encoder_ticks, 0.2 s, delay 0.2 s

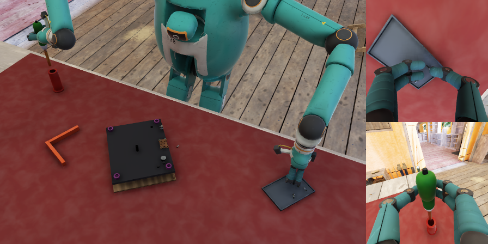R joints 118 63 -135 102 84 -113 -109, 381 -496 282, -33 -90 -28, -94 35 -3, 24, tips 0 -21 145, 12 19 146, -12 20 146. L joints 43 84 -56 81 -89 65 -164, 408 541 27, 0 0 -100, -99 -15 0, 8, tips 0 13 129, 12 -12 131, -12 -12 131. Torso joints 477. Base. Camera 1147 494 918, -64 -31 -70, -44 90 1
3393,2760,512,3209,3003,760,809,24,0,-21,145,12,19,146,-12,20,146,2535,3003,1411,2973,1032,2787,178,8,0,13,129,12,-12,131,-12,-12,131,477,0,0,2048

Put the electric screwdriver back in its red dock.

3388,2768,517,3210,3002,774,806,9,0,1,136,12,2,139,-12,-2,137,2535,3003,1410,2972,1032,2787,178,9,0,13,130,12,-12,131,-12,-12,131,477,0,0,2048
